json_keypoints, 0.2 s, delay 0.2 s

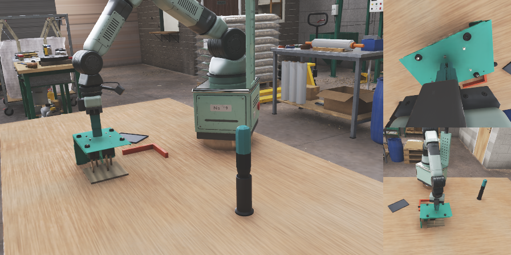R 345 373 145, 0 0 -100, 56 -83 0, 6. Camera -294 1335 479, 30 -91 -29, -95 -30 -5
{"arm": {"points": [345.2, 373.4, 265.1, 337.8, 383.8, 145.0, 352.4, 361.9, 145.1]}}

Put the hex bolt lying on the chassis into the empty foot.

{"arm": {"points": [341.0, 375.3, 265.3, 328.1, 385.1, 145.2, 353.8, 364.5, 145.3]}}
